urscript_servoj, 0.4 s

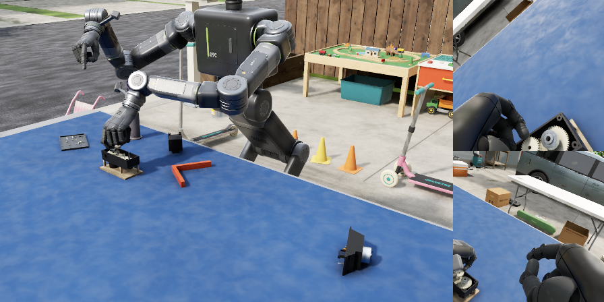R joints 41 47 -5 116 72 -85 25, 478 -245 1052, 9 41 -91, 95 25 20, 0, tips 33 78 94, 29 110 122, 5 40 64, -10 38 59, -22 38 54. L joints 68 10 -75 81 30 -80 68, 567 -21 837, -1 0 -100, -100 -1 1, 10, tips 17 -29 107, 18 -63 108, 7 -44 68, -10 -41 61, -22 -41 55. Torso joints 271. Base. Camera 1429 1215 1423, -69 -61 -38, -66 75 0
servoj([0.7203, 0.8186, -0.0846, 2.0195, 1.2508, -1.4861, 0.4352]) # right
rq_move(255) # right
set_thumb([0.033, 0.078, 0.094]) # right
set_index([0.029, 0.110, 0.122]) # right
set_middle([0.005, 0.040, 0.064]) # right
set_ring([-0.010, 0.038, 0.059]) # right
set_little([-0.022, 0.038, 0.054]) # right
servoj([1.1909, 0.1830, -1.3175, 1.4148, 0.5274, -1.4014, 1.1934]) # left
rq_move(229) # left
set_thumb([0.017, -0.029, 0.107]) # left
set_index([0.018, -0.063, 0.108]) # left
set_middle([0.007, -0.044, 0.068]) # left
set_ring([-0.010, -0.041, 0.061]) # left
set_little([-0.022, -0.041, 0.055]) # left
set_torso([0.271])
set_base([0.000, 0.000, 0.0000])

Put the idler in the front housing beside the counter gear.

servoj([0.7191, 0.8190, -0.0834, 2.0187, 1.2517, -1.4854, 0.4339]) # right
set_middle([0.006, 0.040, 0.064]) # right
set_little([-0.022, 0.037, 0.055]) # right
servoj([1.1946, 0.1848, -1.3300, 1.4098, 0.5296, -1.3897, 1.2031]) # left
rq_move(238) # left
set_thumb([0.017, -0.030, 0.106]) # left
set_index([0.019, -0.060, 0.106]) # left
set_little([-0.021, -0.040, 0.055]) # left
set_base([0.000, 0.000, 0.0001])
